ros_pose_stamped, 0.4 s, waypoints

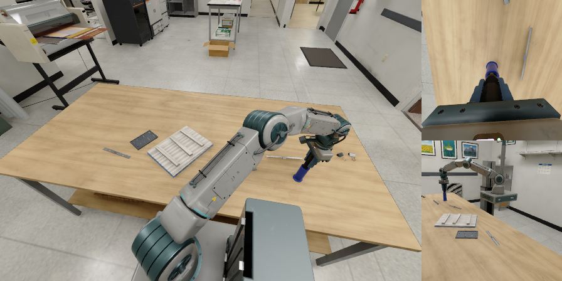R -430 -465 146, 1 0 -100, 20 -98 0, 29. Base. Head -80 47. Camera -63 71 785, 12 -67 -73, -98 -17 0
pose: {position: {x: -0.4297, y: -0.4651, z: 0.1461}, orientation: {x: 0.995, y: 0.102, z: 0.004, w: 0.002}}
gripper: {position: 0.0294}
base: {forward: 0.0000, left: 0.0000, turn_left: 0.000}
head: {pan: -1.395, tilt: 0.816}

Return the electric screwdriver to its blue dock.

pose: {position: {x: -0.4296, y: -0.4660, z: 0.1373}, orientation: {x: 0.995, y: 0.101, z: 0.002, w: -0.001}}
gripper: {position: 0.0195}
head: {pan: -1.389, tilt: 0.816}
